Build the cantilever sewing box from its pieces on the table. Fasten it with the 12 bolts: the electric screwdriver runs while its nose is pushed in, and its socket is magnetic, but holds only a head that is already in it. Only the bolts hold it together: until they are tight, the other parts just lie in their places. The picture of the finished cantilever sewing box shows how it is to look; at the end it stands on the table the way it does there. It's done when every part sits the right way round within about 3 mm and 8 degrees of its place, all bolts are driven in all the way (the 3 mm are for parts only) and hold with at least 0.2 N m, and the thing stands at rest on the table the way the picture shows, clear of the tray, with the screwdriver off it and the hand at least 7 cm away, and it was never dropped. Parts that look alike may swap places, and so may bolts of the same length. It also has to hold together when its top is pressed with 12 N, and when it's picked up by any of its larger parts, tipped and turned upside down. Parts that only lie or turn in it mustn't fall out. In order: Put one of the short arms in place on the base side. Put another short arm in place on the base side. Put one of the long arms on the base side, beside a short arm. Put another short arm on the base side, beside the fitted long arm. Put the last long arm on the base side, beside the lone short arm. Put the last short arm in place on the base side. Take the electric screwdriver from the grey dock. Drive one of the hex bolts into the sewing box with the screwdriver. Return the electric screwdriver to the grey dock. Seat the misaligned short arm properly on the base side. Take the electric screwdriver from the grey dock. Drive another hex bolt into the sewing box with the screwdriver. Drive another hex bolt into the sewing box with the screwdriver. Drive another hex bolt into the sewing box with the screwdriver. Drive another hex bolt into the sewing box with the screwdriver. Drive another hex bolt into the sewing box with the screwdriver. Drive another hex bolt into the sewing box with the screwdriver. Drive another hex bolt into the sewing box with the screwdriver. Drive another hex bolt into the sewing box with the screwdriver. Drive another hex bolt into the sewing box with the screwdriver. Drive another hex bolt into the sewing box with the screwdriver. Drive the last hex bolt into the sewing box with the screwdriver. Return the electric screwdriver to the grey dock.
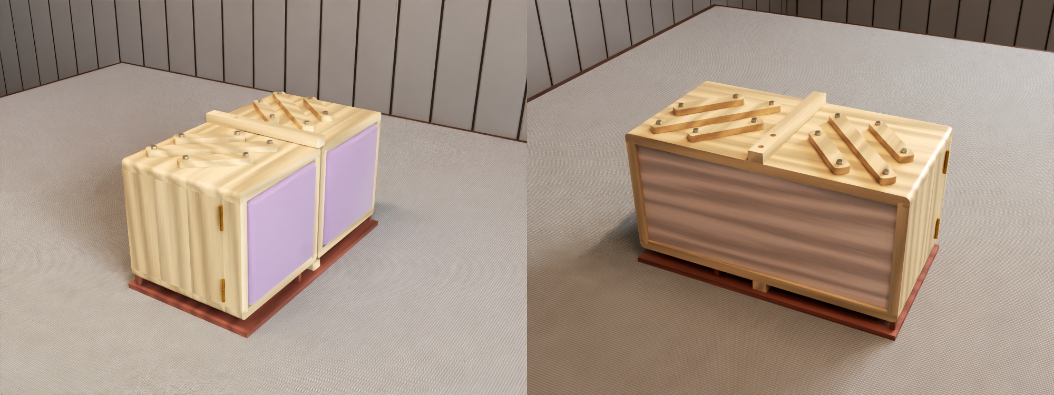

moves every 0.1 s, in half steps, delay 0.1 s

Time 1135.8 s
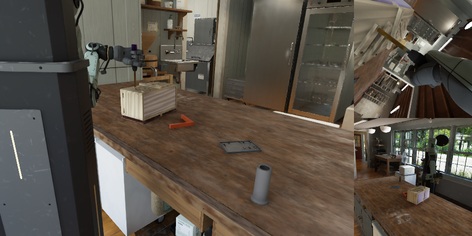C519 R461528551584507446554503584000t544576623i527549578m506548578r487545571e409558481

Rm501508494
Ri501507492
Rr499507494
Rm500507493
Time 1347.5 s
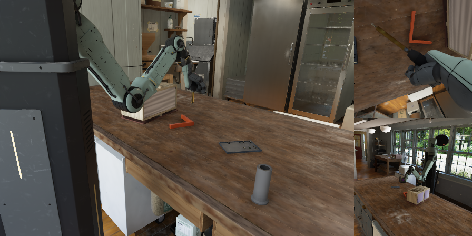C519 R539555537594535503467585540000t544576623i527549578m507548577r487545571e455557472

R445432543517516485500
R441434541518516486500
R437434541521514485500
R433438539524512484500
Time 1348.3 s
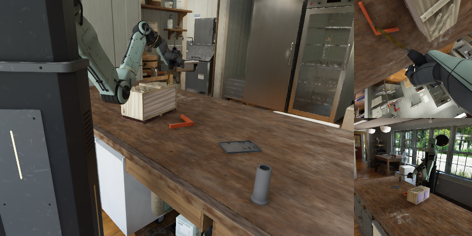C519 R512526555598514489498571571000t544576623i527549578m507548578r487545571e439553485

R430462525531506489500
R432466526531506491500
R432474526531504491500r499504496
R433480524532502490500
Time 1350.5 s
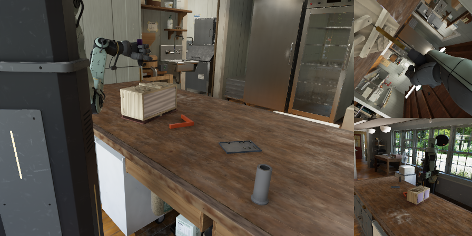C519 R470521569599503487512505599000t544576623i527549578m507548578r486545571e415562476

hold
Rm501508494r500505496
hold
hold
Rm500508494
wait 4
R500502500
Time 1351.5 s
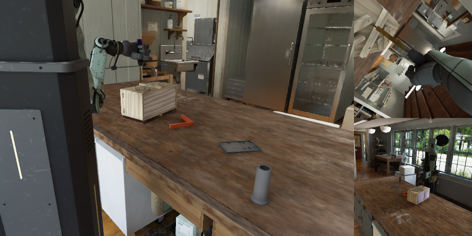C519 R470521569599503487512505599000t544576623i527549578m507548578r487545571e415562476

R502506501m499508494
R502506501
R502504501
R500500500i500507492
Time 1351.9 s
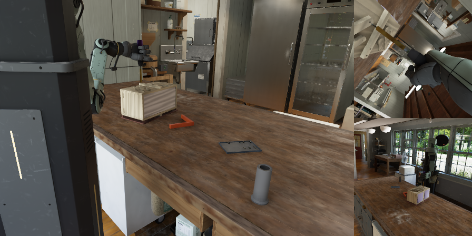C519 R470522569599503487512505599000t544576623i527549578m507548578r487545571e415562475

hold
hold
hold
Rr499504496
hold
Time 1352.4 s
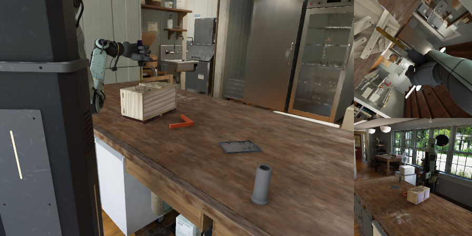C519 R470522569599503487512505599000t544576623i527549578m507548578r487545571e415562475

hold
Rm500508494r500504496
hold
Ri501507492
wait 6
Rm501508494
Ri501507492
hold
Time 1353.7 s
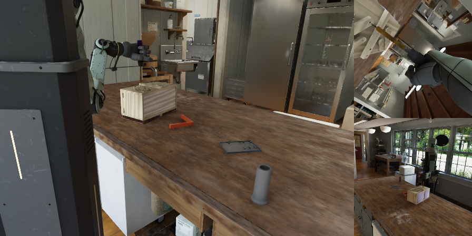C519 R470522569599503487512505599000t544576623i527549578m508548577r487545571e415562475

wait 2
Rm500508495
hold
R500504500
R500510500m499508494e500510500
R500508500
R500506500
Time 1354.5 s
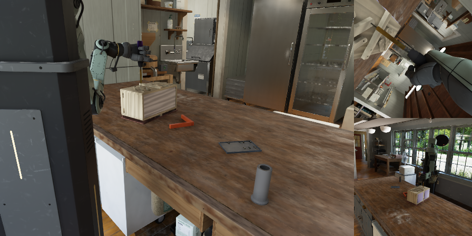C519 R470523569599503487512505599000t544576623i527549578m507548578r487545571e415563475

hold
R500504500500500500500
hold
hold
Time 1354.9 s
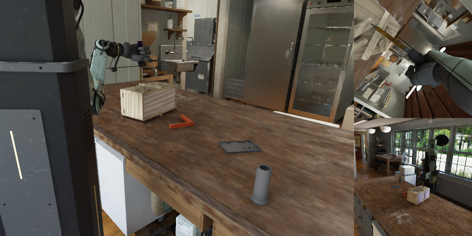C519 R471523569599504487512504599000t544576623i527549578m507548578r487545570e415563476

hold
hold
hold
hold
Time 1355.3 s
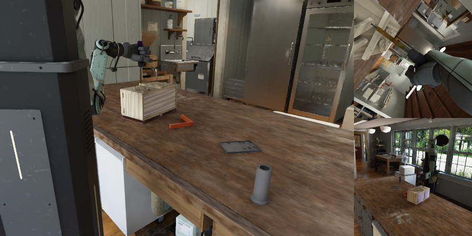C519 R471523569599504487512504599000t544576623i527549578m507548578r487545571e415563476

R499504502
hold
Rr500504497
hold
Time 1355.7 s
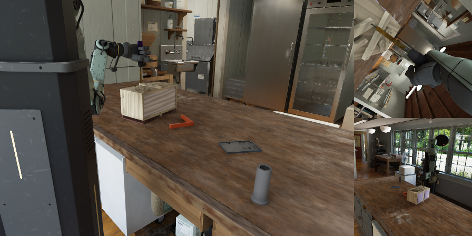C519 R471523569599504487512504599000t544576623i527549578m507548578r487545570e415563476

hold
hold
hold
Rm501508494
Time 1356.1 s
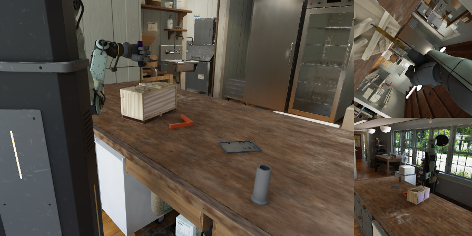C519 R471523569599504487512504599000t544576623i527549578m507548578r487545571e415563476

hold
hold
R500496500
R500488500r499504496e499490497
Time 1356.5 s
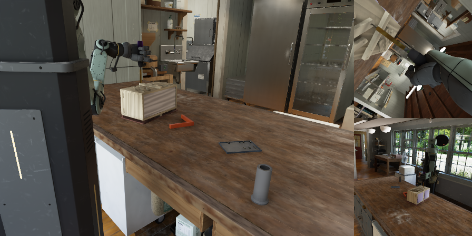C519 R471523569599505488512504599000t544576623i527549578m507548578r487545571e415563476

R499486502i501507492
R498492499
Rm499508494
hold
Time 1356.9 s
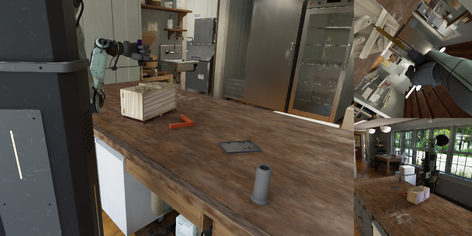C519 R470521569599504487512505599000t544576623i527549578m508548578r486545571e415562476

hold
hold
hold
R500498500r500504496
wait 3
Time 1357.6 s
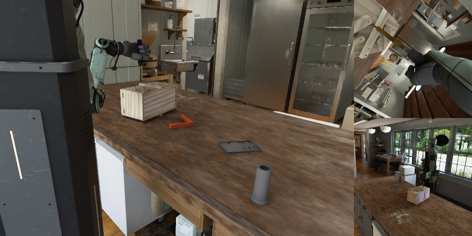C519 R470521569599503487512505599000t544576623i527549578m507548578r487545571e415562476

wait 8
Rm500508495
hold
hold
hold
hold
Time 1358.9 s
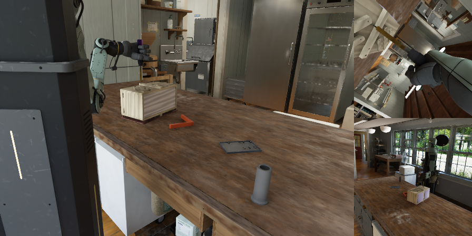C519 R470521569599503487512505599000t544576623i527549578m507548578r487545571e415562476

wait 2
Rm500508494
hold
R499500497
R500504496
hold
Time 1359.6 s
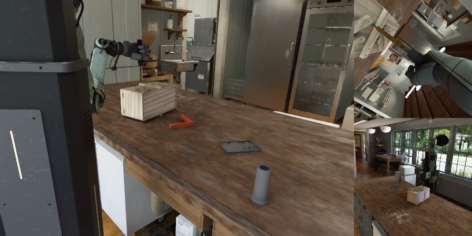C519 R470522569599503487512505599000t544576623i527549578m507548578r487545571e415562476

hold
hold
hold
hold
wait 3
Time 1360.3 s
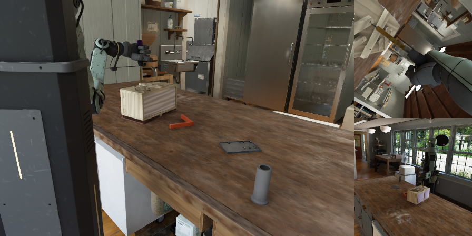C519 R470522569599503487512505599000t544576623i527549578m507548578r487545571e415562475

hold
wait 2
R497500501r500504497
hold
hold
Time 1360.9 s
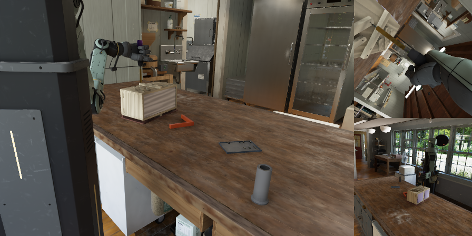C519 R470522569599503487512505599000t544576623i527549578m507548578r487545571e415562475

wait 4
Rr499504496
hold
hold
hold
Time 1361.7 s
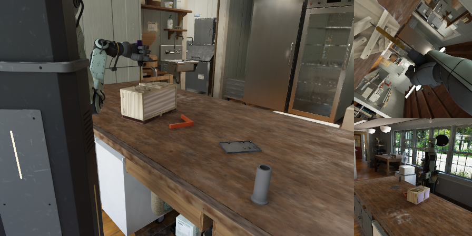C519 R470522569599503487512505599000t544576623i527549578m507548578r486545571e415562475

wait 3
R500502500r500504496
R500506500
R501508498
R501506498
R500504500
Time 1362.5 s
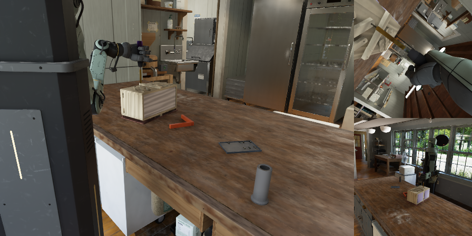C519 R470523569599504487512505599000t544576623i527549578m507548578r487545571e415563475

R500498500502500501500
Ri500507493
hold
hold
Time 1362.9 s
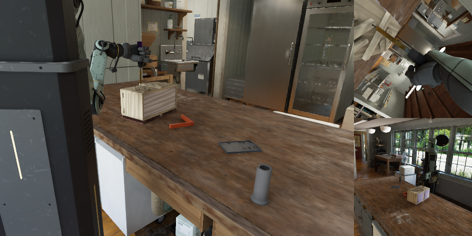C519 R470524569599504488512504599000t544576623i527549578m507548578r487545571e415563474

hold
hold
hold
hold
hold
Ri501507492
hold
hold
hold
hold
hold
hold
hold
hold
hold
hold
hold
hold
hold
Ri501507492
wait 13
R500500500m500507493
hold
R500502500e500508504
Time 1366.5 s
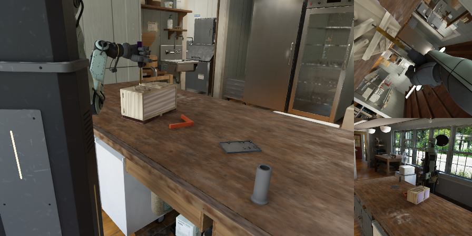C519 R470524569599504488512504599000t544576623i527549578m507548577r487545571e415563474

Rm500508494
hold
hold
Ri501507493
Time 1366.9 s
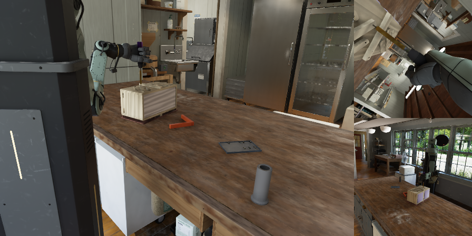C519 R470524569599504488512504599000t544576623i527549578m507548577r487545570e415564475

hold
hold
hold
hold
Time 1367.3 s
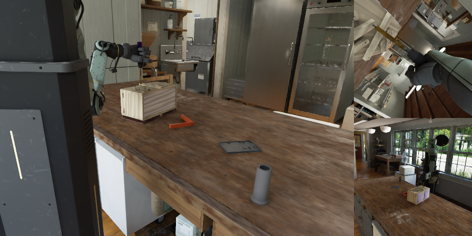C519 R470524569599504488512504599000t544576623i527549578m507548577r487545571e415564475

Rm500508495
hold
hold
Rr499504497
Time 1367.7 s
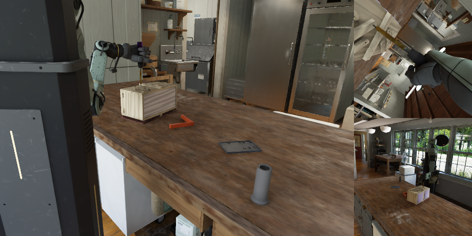C519 R470524569599504488512505599000t544576623i527549578m507548578r487545571e415564475

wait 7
Rr500503496
hold
hold
hold
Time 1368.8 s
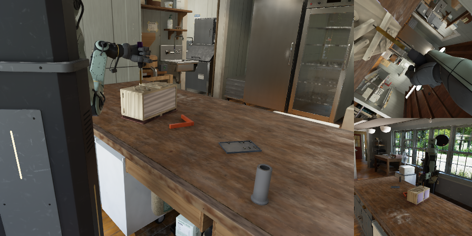C519 R470524569599504488512504599000t544576623i527549578m507548578r486545571e415564475

Rm499508494
hold
hold
hold
Rm500508494
hold
Rr500504496
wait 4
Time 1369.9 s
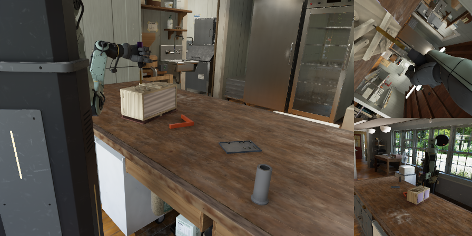C519 R470524569599504488512504599000t544576623i527549578m507548578r487545571e415564475

Rm500508494
hold
hold
hold
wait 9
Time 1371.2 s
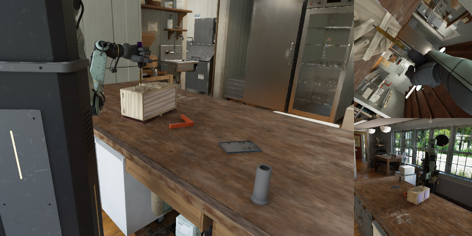C519 R470524569599504488512504599000t544576623i527549578m507548578r487545571e415564475

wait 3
Rm501508494
Ri500507492
hold
R500500500m500508494
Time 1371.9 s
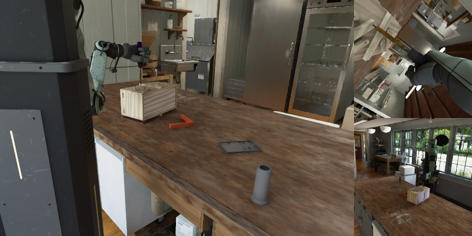C519 R470524569599504488512505599000t544576623i527549578m508548578r487545571e415564475

R500502500
R500504500
R500504500i501507492
R503504499
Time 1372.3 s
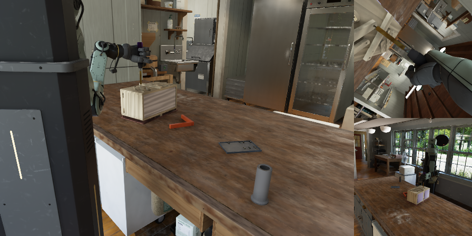C519 R470525569599504488512505599000t544576623i527549578m507548578r487545571e415564474

R503506499m499508494
R503508499
R504510500
R504510500
